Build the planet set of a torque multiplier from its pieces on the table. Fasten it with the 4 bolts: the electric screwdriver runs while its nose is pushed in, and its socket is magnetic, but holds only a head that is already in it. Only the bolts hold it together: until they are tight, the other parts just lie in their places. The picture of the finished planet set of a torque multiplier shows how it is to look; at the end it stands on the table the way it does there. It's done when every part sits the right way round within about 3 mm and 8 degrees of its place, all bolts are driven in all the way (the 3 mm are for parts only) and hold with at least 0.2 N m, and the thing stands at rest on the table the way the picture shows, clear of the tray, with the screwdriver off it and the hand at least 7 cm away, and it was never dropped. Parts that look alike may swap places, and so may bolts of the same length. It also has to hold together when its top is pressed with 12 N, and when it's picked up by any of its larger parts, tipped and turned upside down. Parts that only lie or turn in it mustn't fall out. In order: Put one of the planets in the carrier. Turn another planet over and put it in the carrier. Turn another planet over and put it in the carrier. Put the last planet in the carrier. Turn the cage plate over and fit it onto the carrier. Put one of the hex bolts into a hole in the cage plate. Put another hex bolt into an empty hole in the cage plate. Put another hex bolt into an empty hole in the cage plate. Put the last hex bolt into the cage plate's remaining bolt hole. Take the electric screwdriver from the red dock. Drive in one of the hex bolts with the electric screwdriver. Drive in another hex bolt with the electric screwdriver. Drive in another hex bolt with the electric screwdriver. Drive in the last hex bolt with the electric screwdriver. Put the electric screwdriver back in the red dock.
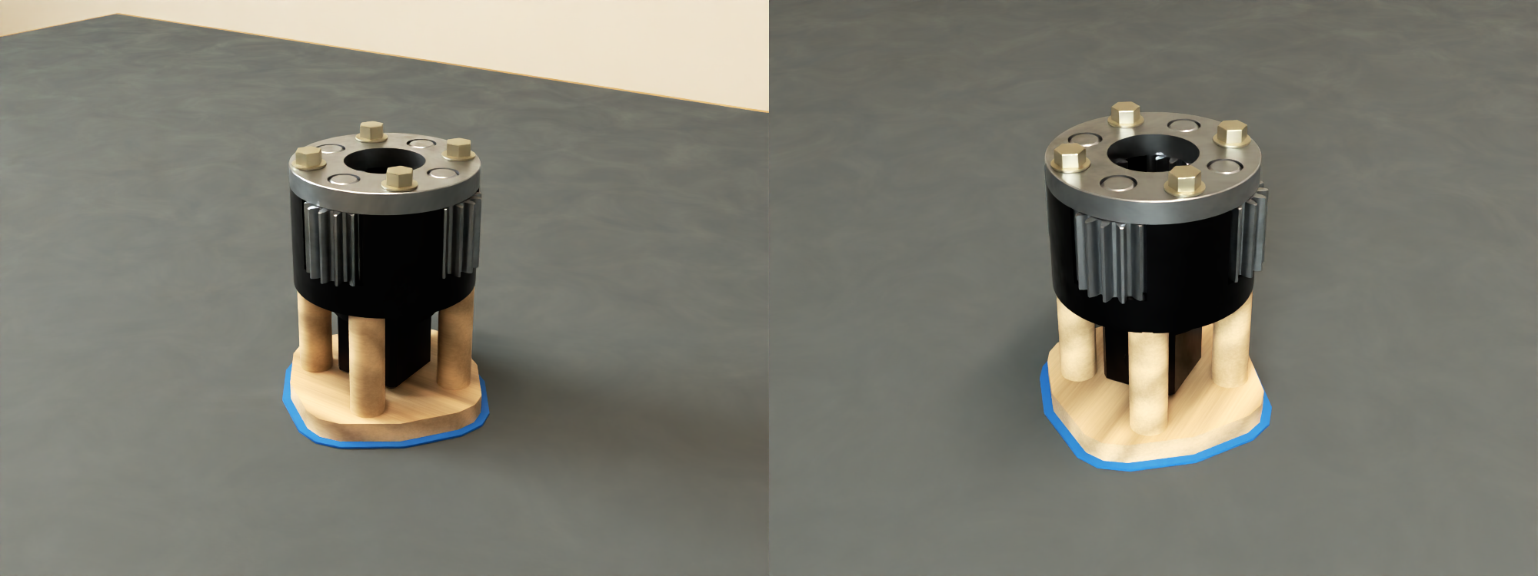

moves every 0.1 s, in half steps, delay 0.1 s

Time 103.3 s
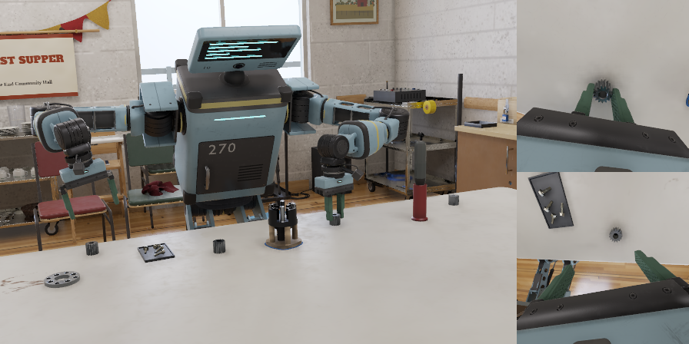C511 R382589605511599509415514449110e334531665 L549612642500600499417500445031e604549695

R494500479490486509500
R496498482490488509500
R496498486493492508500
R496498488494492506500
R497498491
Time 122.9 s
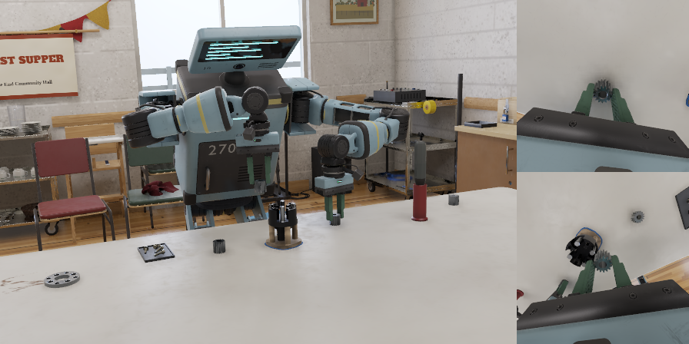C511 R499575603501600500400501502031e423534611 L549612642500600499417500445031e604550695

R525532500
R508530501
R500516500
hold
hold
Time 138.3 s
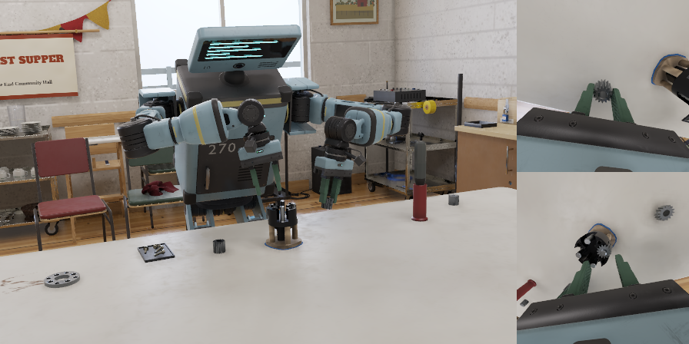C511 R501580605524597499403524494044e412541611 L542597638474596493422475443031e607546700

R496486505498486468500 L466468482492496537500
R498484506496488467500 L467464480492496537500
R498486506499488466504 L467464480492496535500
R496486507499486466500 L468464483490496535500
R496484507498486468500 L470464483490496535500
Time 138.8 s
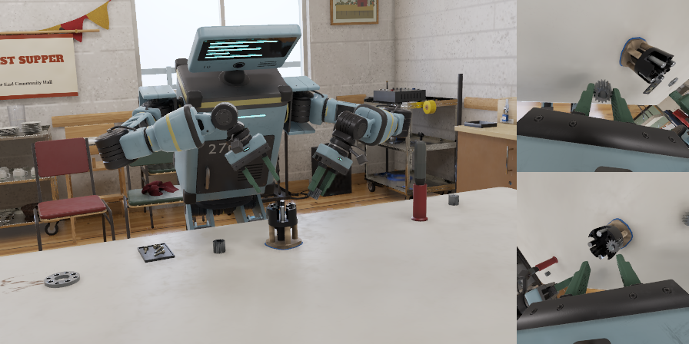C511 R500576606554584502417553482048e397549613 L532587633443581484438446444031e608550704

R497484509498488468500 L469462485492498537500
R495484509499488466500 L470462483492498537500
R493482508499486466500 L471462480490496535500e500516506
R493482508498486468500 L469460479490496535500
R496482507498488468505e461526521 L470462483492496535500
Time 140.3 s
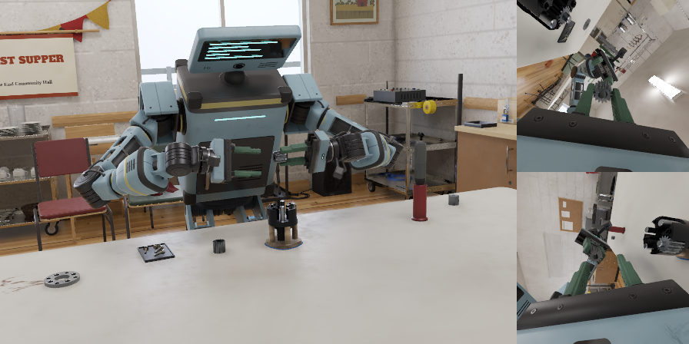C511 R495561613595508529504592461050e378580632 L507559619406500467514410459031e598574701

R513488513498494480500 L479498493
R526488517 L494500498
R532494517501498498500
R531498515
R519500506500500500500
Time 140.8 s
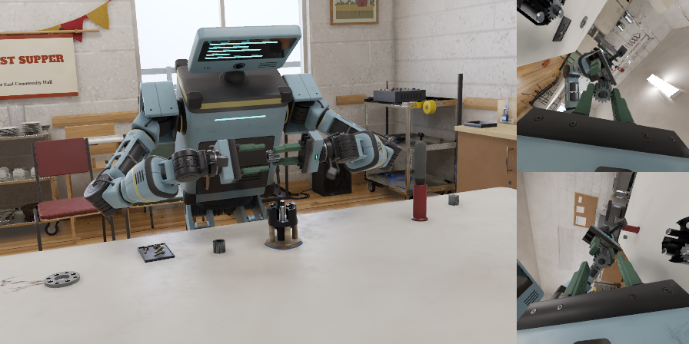C511 R502559617595499532514591461050e384584632 L505558618406500467514410459031e597574700

R506500502
hold
hold
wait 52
R501498503500500500460
R501498503500500500460
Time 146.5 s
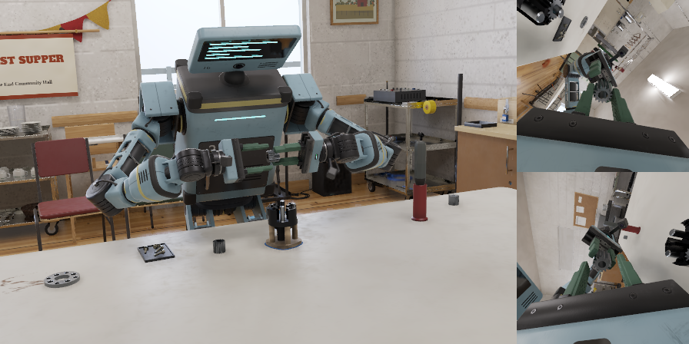C511 R503559617595499532514591461045e385584631 L505558618406500467514410459031e597574700

R499498502500500500460
R500500500500500500490
R500500500500500500490
R500500500500500500490
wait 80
L500500500500500500519
hold
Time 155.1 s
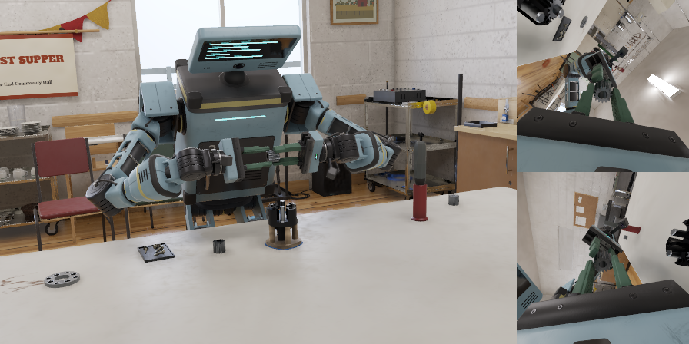C511 R503558617595500532514591461031e385584631 L505558618406500467514410459040e597574700

hold
hold
hold
R497502497499500502500 L515500507
R492506491497498503500 L535502514
R494508492490494511500 L561504527501500496500e528486548
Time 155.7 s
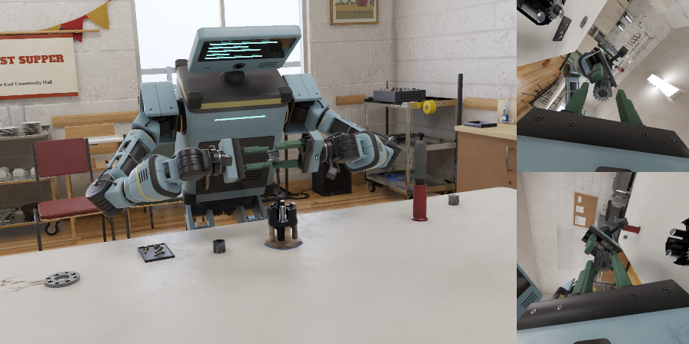C511 R502559617595500532513591461031e385584631 L506558618406500467514410459050e598574701

R501508498483490520500 L577508541505500491500
R504510501480488523500 L585512554510498484500
R506512502479488525500 L582516563512496477500
R506510500479488525500 L577516566513494473500
R505512497477486524500 L577518566515496473500e535426585
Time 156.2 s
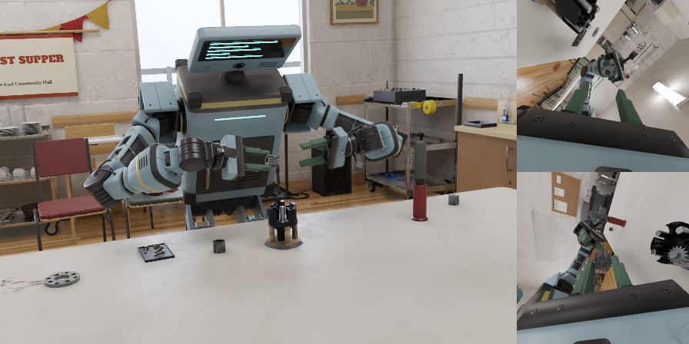C511 R502562616589525539500584446031e388573623 L529562632408516465503412452050e610562724

R505512497477486526500 L580520569516496472500
R505512497478488526500 L581520572516496472500
R505512497478488526500 L581522572516496472500
R508512496479488525500 L583522568516496472500
R508510494477488524500 L585522562516496472500
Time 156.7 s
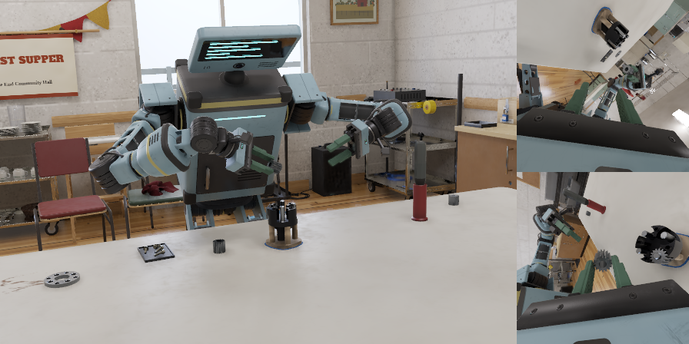C511 R504565616574554541489570429031e396561616 L551567652418545465483422439050e614541748

R508512496477488524500 L587522561516496472500
R508510496478488526500 L593524557516496472500
R506510496478486526500 L597526552514496471505
R506510494479486525500 L599526544514494471500
R506510494479488525500 L602528536517494470504
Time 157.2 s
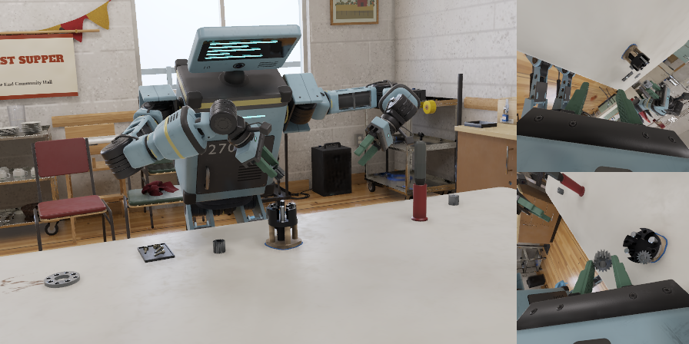C511 R506569614553577535485550415031e407551612 L576574667435570470467439428055e610527761

R506508496477488524500 L601528532517494470500e497496508
R504508495477488524500 L602528530516494472500
R504508495478488526500 L604530524516496472500
R504510495478488526500 L605534521517496470504
R504508493477486524500 L608534517517494470500
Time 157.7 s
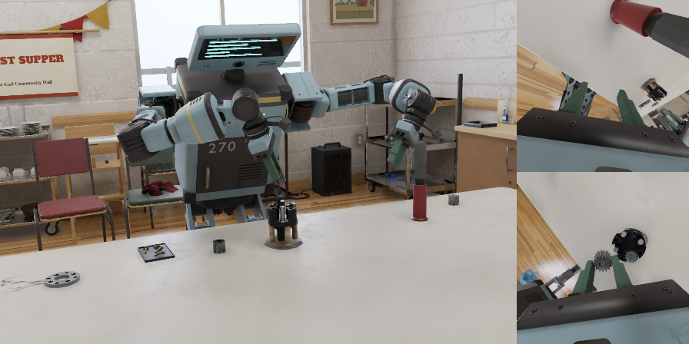C511 R507571613528593522486527405031e420540611 L605582676459589479457461418055e610527762

R503508492477486524500 L608536517516494472500
R500508494479488525500 L608536517516496472500
R502508494479488525500 L609532516514496471500
R506514494483490520500 L607534513514494471500
R510522495490494511500 L601538513516494472500
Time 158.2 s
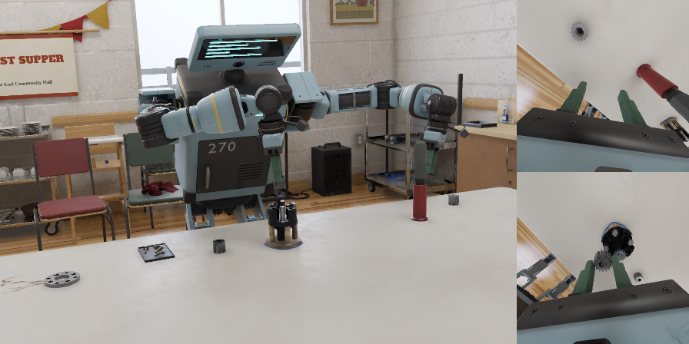C511 R508574611504600504495504400031e431533612 L635590681484598492454485412058e613533755

R508528494494498504500 L582544508512496477500
R505530497 L556548504508498484500
R500522500500500500500 L529546501503500491500
R499508502 L509540499
L501526498
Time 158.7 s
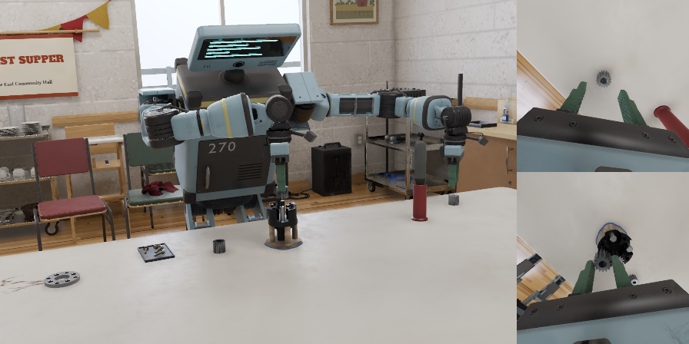C511 R510581610501600501496501400031e433536613 L651602683499600500456500410058e614539750

hold
hold
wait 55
R500500500
R500504500500498500500
R499510502500496500500
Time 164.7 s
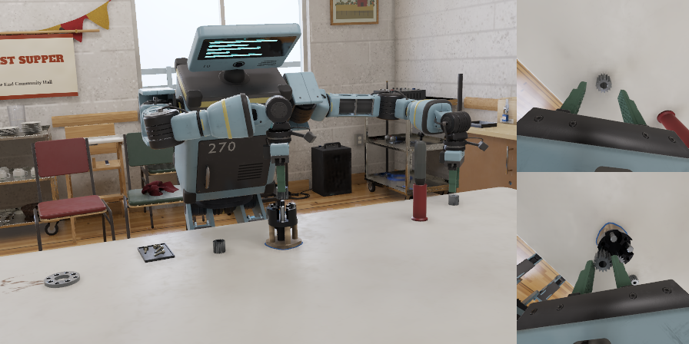C511 R510581610501600501496501400031e433536613 L651604683500600499455499410058e614539750

R497514501
R498514499
R501518498
R500524500
R500528500
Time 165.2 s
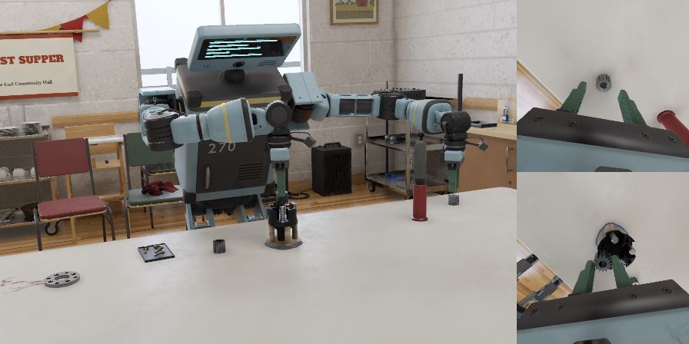C511 R509585610501600501498501400031e432539613 L651604683500600499455499410058e614539750

R501528498
R501526498
R500522500
R500514500
hold
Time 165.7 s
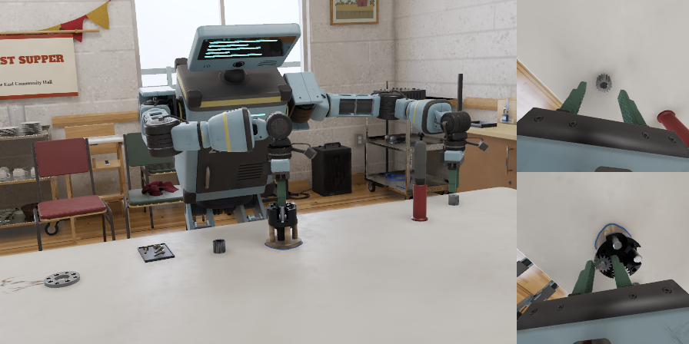C511 R509593610501600501498501400031e432542613 L651604683500600499455499410058e614539750

hold
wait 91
R500500500500500500514 L500504500
R500500500500500500509 L500516500
L500526500
L501528498
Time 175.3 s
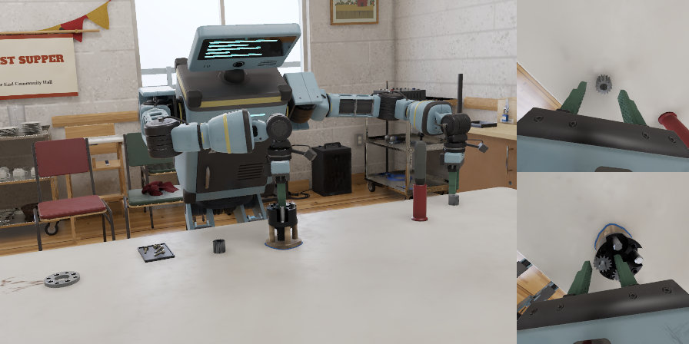C511 R509593610501600501498501400040e432542613 L651608683500600500455499410058e614540750

L501522498
L500520500
L500516500
L500508500
hold
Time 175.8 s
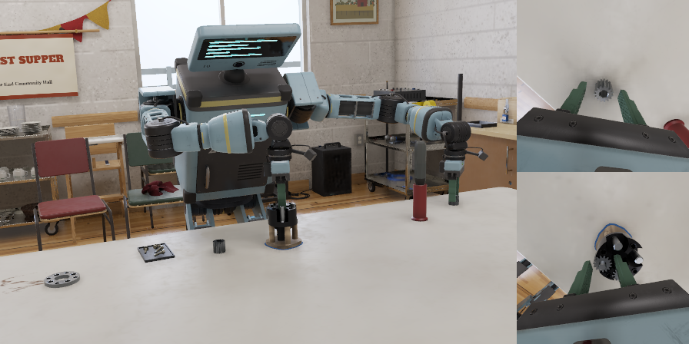C511 R509593610501600501498501400040e432542613 L651612683500600500455499410058e614542749

L500500500501500498460
L500500500501500498460
L502500501500500500460
L502500501500500500463
hold
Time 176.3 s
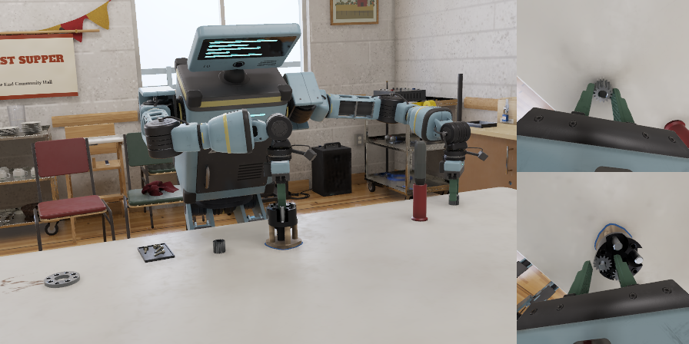C511 R509593610501600501498501400040e432542613 L651612683500600500455500410031e614542749

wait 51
R500498500 L500498500
R501484498 L499482497
R501466498 L494462498499500502500
R496454501501498496500 L468448494495502509500
R489452502501496490504 L436446489490504516500
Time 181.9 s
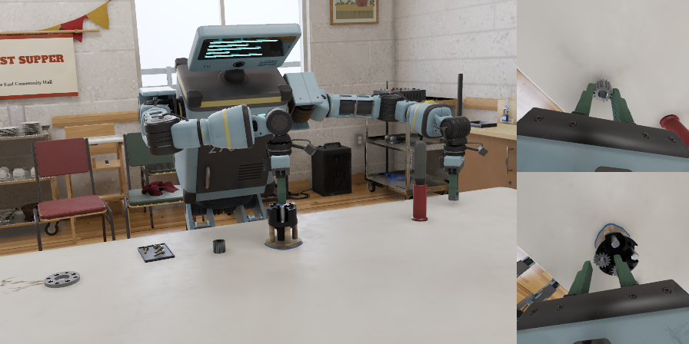C511 R509586610502600501499501400040e432539613 L648606682498600498455497411031e613539751

R489462501503496480500 L411454487488504523500
R495478503504496470500 L399464485485506527500
R495486503505494468500 L396466484485506527500
R493486502505494468500 L391462485484506528500
R492486504505494466500 L392460483484508528500
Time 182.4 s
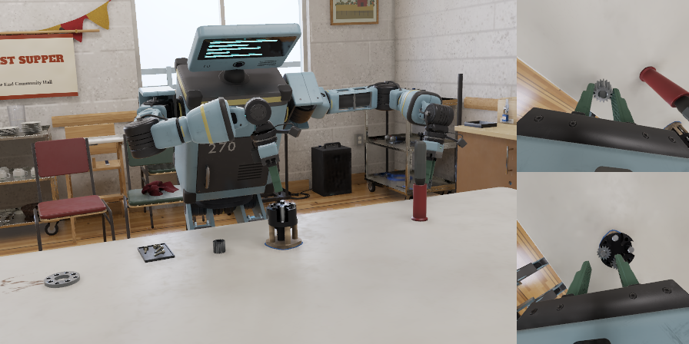C511 R507579611527596505504504400044e417542611 L621594678475596486453475415031e611529758

R492484504505494466500 L394462483484508528500
R491484501505494468504 L396462482484506528500
R491484501505492468500 L396464478484506528500
R491484503505492466500 L395464473484506528500
R491484503505494466500 L394464469483506530500
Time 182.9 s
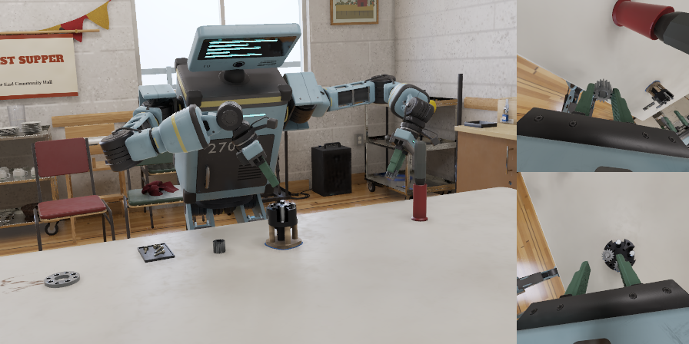C511 R505575612556582511512505401048e400551613 L593584673451583475457452423031e610525762

R491484503505494468500 L394462464482506530500
R491484503505494468500 L395464460482508530500
R488484504507494467500 L401466456482508530500
R487482502505494466505 L405468449484506528500
R487482502505494468500 L408470446484506528500
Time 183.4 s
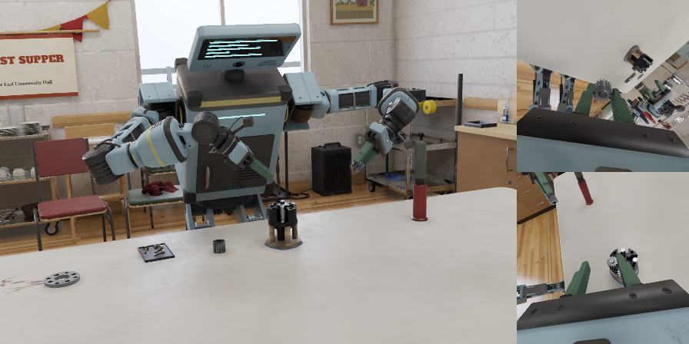C511 R501570612578560518519505402049e387560619 L565575661429562467469430435031e612533756

R488482504505492468500 L410472442482506528500
R488480504505492466497 L414474437484506528500e508564433
R488480504505494466500 L414472435485506527500
R488482504505494468500 L415472433483506526500
R488484504505494468500 L415474431483506526500
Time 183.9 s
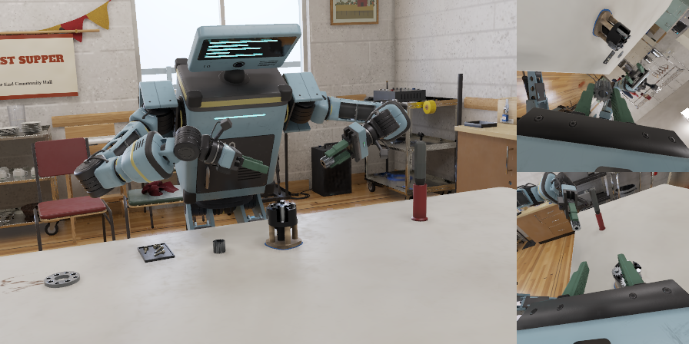C511 R498564613591532526527502404050e379570626 L540567644414536465485415449031e614551736

R491484503505494468500 L420476431485506527500
R492484504505494466500 L421476429485506527500
R495486503505494468500e506542525 L422478430485504527500e460564413
R499488504505496474500 L426478433485504527500
R512488508502496482500 L429482442487504521500
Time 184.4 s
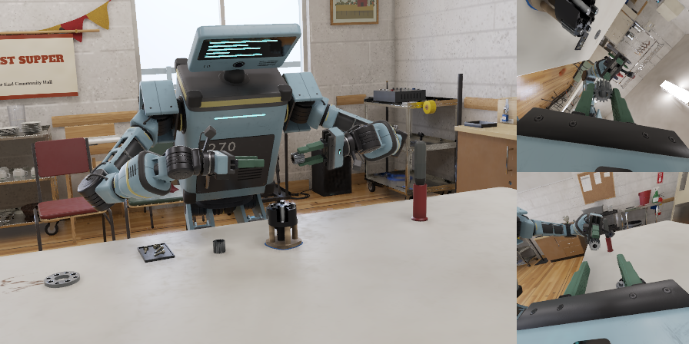C511 R496560614595504531531498405050e380582633 L518561625406508467505408462031e604570711

R525492513 L434488457490502516500
R530494512 L448492472495500509500
R528496511 L463496485e484500471
R517500506 L479498493
R506500502
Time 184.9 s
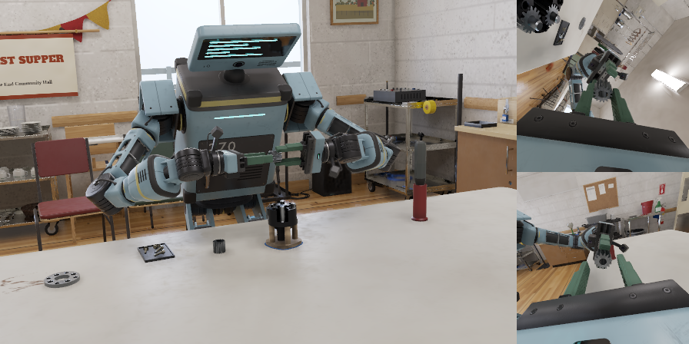C511 R502559617595500532532496405050e385583632 L506559618405500468511407466031e596575700

L500500500
hold
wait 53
R502500501
R506500502500500500460
R506500502500500500460
